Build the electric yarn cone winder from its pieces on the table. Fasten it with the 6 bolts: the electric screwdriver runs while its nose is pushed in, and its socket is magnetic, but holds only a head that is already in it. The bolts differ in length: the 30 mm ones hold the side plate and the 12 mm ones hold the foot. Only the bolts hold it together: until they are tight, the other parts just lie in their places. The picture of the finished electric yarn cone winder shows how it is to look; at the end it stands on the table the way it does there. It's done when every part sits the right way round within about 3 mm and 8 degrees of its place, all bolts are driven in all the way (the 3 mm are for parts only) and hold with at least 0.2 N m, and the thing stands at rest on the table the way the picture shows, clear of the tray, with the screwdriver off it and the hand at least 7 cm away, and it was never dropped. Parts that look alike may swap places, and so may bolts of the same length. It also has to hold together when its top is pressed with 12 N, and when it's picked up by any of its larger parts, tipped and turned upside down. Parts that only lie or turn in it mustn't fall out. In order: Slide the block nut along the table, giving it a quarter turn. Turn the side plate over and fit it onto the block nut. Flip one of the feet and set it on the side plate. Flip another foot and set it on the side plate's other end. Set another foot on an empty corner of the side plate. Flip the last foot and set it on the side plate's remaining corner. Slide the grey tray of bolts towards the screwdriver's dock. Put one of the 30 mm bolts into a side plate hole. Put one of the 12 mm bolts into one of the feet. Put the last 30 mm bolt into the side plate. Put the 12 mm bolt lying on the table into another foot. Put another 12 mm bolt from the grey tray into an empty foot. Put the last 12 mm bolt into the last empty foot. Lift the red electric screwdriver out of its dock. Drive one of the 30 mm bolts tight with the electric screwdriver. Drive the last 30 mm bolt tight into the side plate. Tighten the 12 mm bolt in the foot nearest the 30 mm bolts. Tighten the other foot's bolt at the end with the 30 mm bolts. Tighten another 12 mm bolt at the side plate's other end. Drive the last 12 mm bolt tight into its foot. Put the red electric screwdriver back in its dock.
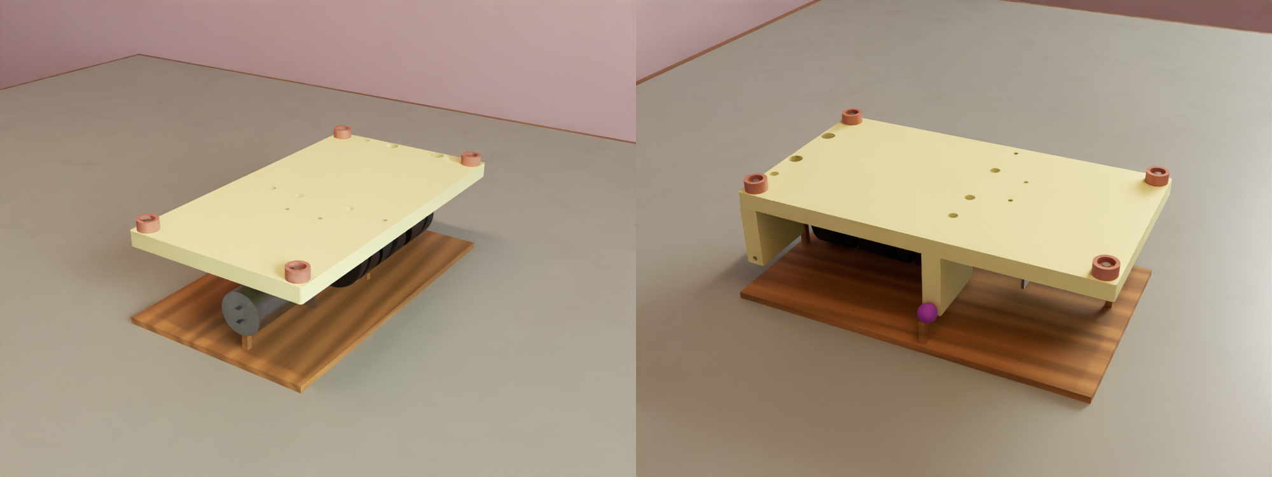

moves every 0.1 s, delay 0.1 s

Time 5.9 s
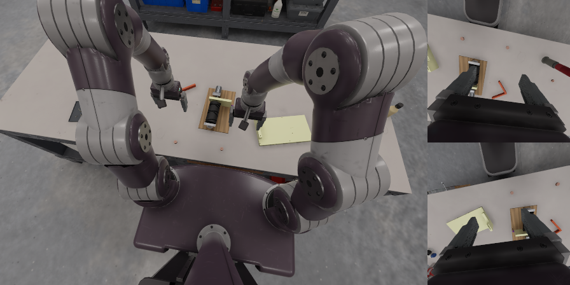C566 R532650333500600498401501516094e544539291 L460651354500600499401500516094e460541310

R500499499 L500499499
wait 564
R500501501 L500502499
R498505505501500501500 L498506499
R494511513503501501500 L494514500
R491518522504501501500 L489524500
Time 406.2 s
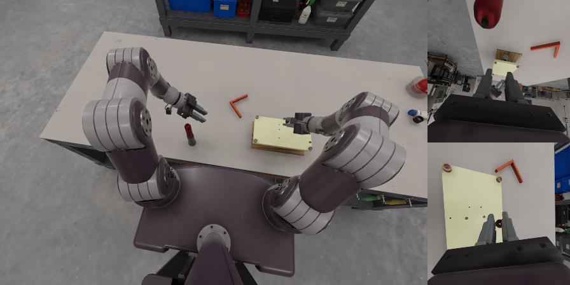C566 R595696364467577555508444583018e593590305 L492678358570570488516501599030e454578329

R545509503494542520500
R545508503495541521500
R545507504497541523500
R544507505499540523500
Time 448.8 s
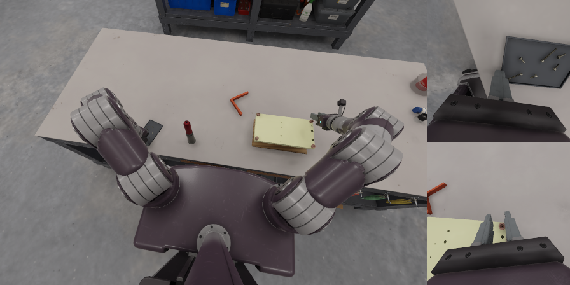C566 R634697374493571571600501508028e606602304 L405731346500600500550500587000e420609325

L500485499500500500496
L500478499
L500475498500500500507
L500478499
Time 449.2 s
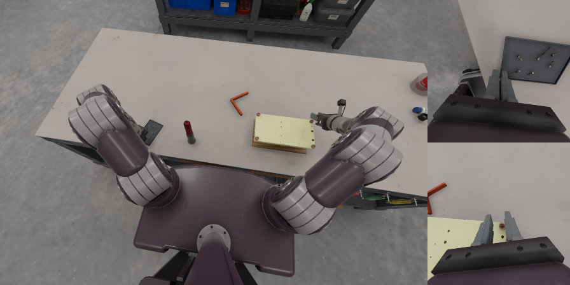C566 R634697374493571571600501508028e606602303 L405725346500600500550500587008e421601324

L500484500
L500491500
hold
hold
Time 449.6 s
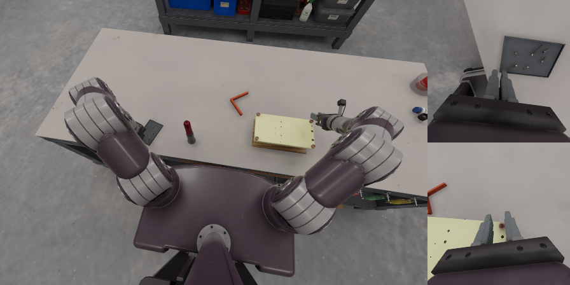C566 R634697374493571571600501508028e606602304 L405719346500600500550500587008e421598324

hold
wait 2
B500497500
B500486500
B500471500
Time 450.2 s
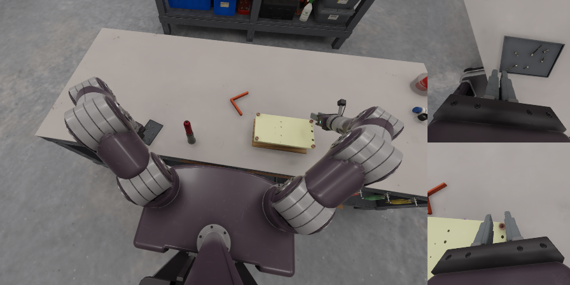C566 R635697374493571571600501508028e607602303 L405719346500600500550500587008e421598324

B500461500
B499461500
B499472500
hold
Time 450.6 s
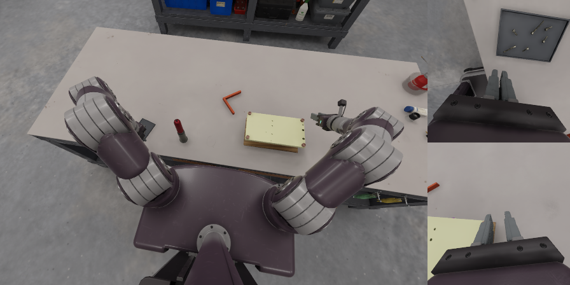C566 R634698374493571571600501508028e606602303 L405719346500600500550500587008e420597324

hold
hold
hold
hold
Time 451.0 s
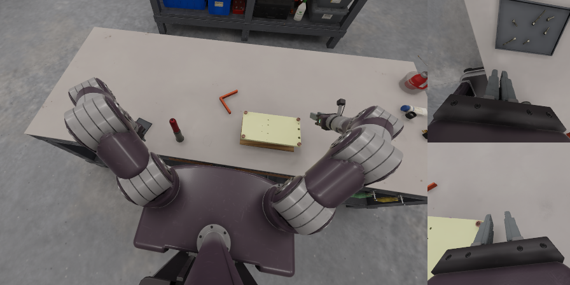C566 R634696374494571571600501509028e607602304 L405720346501600500550500587008e422598324

hold
hold
hold
hold
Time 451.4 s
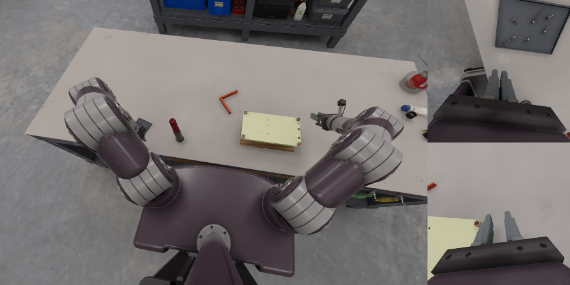C566 R634697374493570571600501508028e605602304 L405719346500600500550500587008e420598324

L499500499
hold
hold
hold
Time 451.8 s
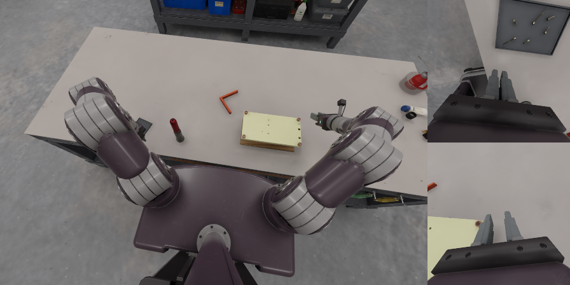C566 R635697374493571571600501508028e607602303 L405719346500600500550500587008e421598324

hold
hold
hold
hold
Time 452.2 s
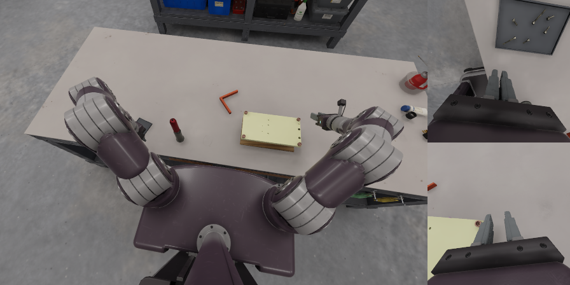C566 R634697374493571571600501508028e606602304 L405719346500600500550500587008e421598324

hold
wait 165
L500499500500496500500
L499499500500488500500
L498499501499476500500
